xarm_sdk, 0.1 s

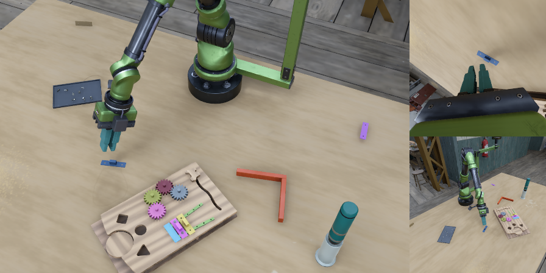R 395 -132 77, 37 -16 -92, -70 59 -39, 12. Camera 936 397 993, -57 -26 -78, -42 91 0
arm.set_servo_cartesian([394.8, -131.8, 77.5, -156.9, 5.9, -127.6])
arm.set_gripper_position(107)

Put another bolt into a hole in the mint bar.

arm.set_servo_cartesian([375.8, -176.7, 77.9, -152.6, 11.8, -142.5])
